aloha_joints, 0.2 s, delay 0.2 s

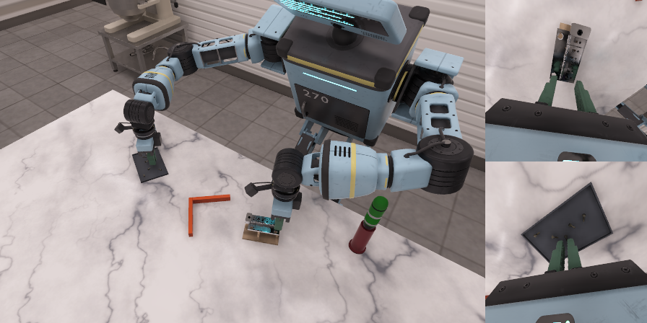R joints 97 60 -72 84 79 -87 -108, 548 -435 28, 0 0 -100, -76 -65 0, 8. L joints 126 20 -104 90 -85 78 3, 533 68 81, 0 -1 -100, -91 -41 0, 35. Torso joints 356. Base. Camera 990 261 798, -58 -40 -71, -58 81 1
[2.201, 0.351, -1.816, 1.566, -1.475, 1.353, 0.049, 0.32, 1.700, 1.044, -1.254, 1.465, 1.372, -1.510, -1.886, 0.07, 0.356, 0.000, 0.000, 0.000]

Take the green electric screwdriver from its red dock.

[2.231, 0.389, -1.802, 1.613, -1.458, 1.378, 0.059, 0.54, 1.701, 1.044, -1.254, 1.466, 1.372, -1.510, -1.885, 0.08, 0.356, 0.000, 0.000, 0.000]
